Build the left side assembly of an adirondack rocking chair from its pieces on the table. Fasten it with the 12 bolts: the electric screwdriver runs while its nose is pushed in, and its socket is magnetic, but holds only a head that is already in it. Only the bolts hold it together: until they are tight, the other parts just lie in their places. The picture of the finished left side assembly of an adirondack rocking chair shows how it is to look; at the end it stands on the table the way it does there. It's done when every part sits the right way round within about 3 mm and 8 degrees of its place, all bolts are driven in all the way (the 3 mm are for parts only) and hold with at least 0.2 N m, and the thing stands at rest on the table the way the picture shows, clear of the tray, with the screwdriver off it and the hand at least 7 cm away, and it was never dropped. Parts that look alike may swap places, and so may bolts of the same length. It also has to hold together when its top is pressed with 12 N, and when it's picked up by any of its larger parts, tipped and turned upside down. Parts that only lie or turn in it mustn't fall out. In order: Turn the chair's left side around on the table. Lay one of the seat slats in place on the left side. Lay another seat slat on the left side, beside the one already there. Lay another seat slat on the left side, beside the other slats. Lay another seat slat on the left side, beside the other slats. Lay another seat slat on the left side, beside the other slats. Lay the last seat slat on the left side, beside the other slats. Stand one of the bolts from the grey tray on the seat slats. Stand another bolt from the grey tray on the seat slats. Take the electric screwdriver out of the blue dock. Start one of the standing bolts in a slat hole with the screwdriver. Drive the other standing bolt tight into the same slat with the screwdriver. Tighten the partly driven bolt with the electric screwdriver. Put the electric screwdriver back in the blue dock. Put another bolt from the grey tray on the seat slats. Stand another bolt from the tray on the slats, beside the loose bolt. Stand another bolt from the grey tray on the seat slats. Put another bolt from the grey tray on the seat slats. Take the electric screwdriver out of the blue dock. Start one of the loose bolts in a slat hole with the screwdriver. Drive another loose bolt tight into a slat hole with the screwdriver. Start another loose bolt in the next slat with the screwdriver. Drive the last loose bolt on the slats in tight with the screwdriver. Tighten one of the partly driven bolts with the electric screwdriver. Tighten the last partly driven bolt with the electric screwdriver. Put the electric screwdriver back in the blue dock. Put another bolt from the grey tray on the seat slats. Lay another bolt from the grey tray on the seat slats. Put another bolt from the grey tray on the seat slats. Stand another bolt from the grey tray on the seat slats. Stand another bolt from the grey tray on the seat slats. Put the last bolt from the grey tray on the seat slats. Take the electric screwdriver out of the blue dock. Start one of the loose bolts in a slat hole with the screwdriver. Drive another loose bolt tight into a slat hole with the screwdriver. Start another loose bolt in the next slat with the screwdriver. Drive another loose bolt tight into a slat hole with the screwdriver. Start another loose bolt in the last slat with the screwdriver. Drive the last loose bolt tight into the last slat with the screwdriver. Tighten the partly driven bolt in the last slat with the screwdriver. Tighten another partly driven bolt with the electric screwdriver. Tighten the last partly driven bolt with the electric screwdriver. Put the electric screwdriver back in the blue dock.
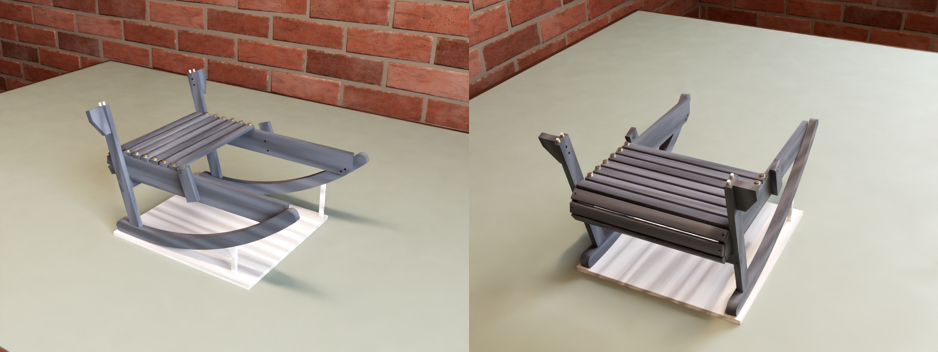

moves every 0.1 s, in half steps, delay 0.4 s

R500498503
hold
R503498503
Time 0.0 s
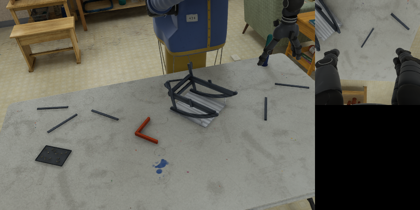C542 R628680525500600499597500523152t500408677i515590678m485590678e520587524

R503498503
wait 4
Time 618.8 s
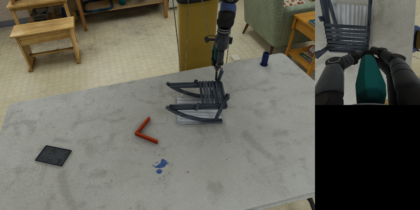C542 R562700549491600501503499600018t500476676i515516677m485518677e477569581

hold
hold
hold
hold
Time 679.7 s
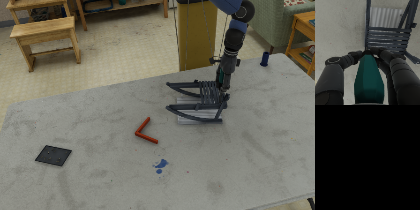C542 R561702504489599501502500600018t500476676i515516677m485518677e503570577

R502502504
hold
hold
hold
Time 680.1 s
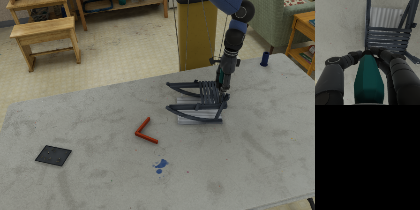C542 R561702504489599501502500600018t500476676i515516677m485518677e504570577

hold
R502502504
hold
hold
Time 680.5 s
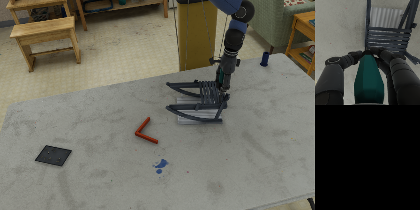C542 R561702504489599501502500600018t500476676i515516677m485518677e503570577

R502504504
hold
hold
hold
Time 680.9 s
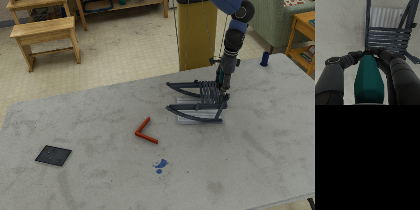C542 R561702504489599500502500600018t500476676i515516677m485518677e503570577

hold
R500504503
hold
R502504504
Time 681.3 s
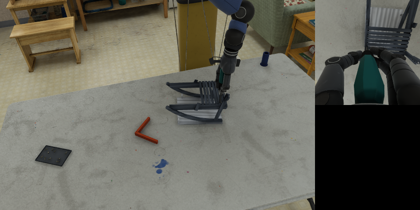C542 R561702504489599500502500600018t500476676i515515677m485518677e503570577

R503504503
hold
hold
R502504504
hold
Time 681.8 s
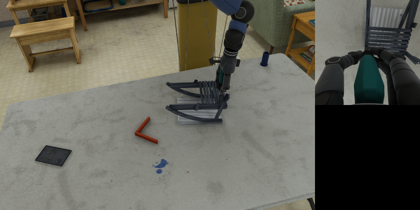C542 R561703504489599501502500600018t500476676i515516677m485518677e503570577

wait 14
R500498503
R499494507496500499500
R499498521482500499500
R498502537467500499500
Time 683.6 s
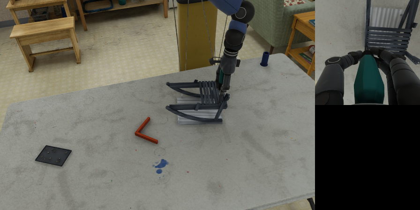C542 R561703504489599501502500600018t500476676i515516677m485518677e504570576

R500504544462500500500
R501506542459500500500t500522491e435518507
R503510541459500500500
R502510538465500500500
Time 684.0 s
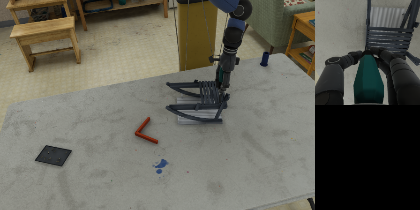C542 R561702505489599495502505600018t500476676i515516677m485518677e499569577

R502502524479500499500
R502496510
hold
hold
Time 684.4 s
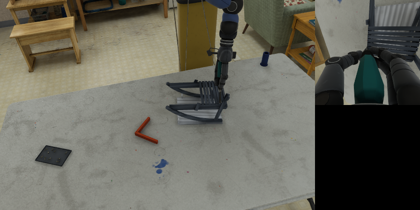C542 R561703513488593466502535594018t500476676i515516677m485518677e485569579

hold
R502494504
hold
hold
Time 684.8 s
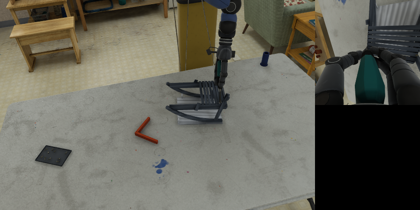C542 R561704515489590457502543590018t500476676i515516677m485518677e484569580

hold
hold
hold
hold
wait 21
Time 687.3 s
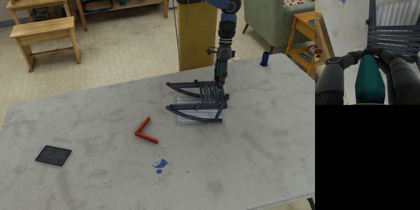C542 R561704515489590457502543590018t500476676i515516677m485518677e483569580

hold
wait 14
R502492504
R503488506
R505482510501500501500
